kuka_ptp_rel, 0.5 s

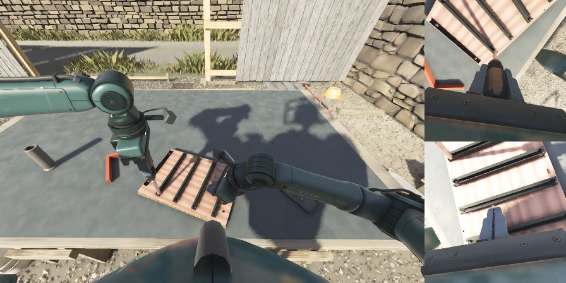R joints 46 35 -70 122 -132 66 13, 383 2 46, 25 53 -81, 90 -43 0, 2. L joints 107 49 -104 121 99 -83 -8, 379 174 167, 0 0 -100, -98 -21 0, 30. Torso joints 331. Base. Head 0 43. Camera 112 0 504, 73 0 -68, 0 -100 0

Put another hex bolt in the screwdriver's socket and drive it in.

R: PTP_REL {A1 -1.34, A2 0.00, A3 -0.88, A4 -1.53, A5 -1.17, A6 -2.04, A7 -1.47}
R: GRIP(0.2)
L: PTP_REL {A1 -0.25, A2 -0.13, A3 -0.10, A4 -0.25, A5 -0.20, A6 0.15, A7 -0.12}
L: GRIP(0.0)
